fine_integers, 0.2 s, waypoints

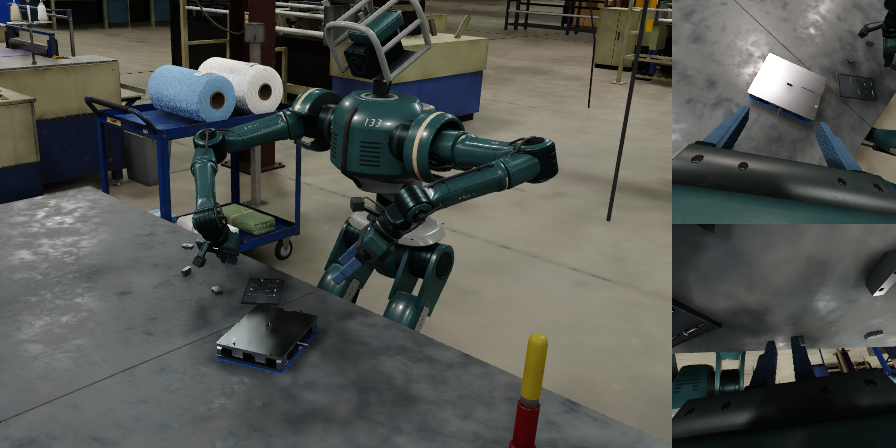R 380 -212 42, -56 -32 -77, 49 -87 1, 20. L 475 299 209, 39 -54 -74, -81 -58 0, 90. Base. Camera 1499 1239 816, -68 -64 -34, -69 72 3
37974,-21240,4156,27060,7059,-9815,2007,47541,29863,20896,23668,-12212,9069,9000,0,0,0

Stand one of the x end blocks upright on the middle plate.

37971,-21243,4155,27072,7073,-9802,2007,47514,29885,20906,23668,-12214,9069,9000,2,7,0
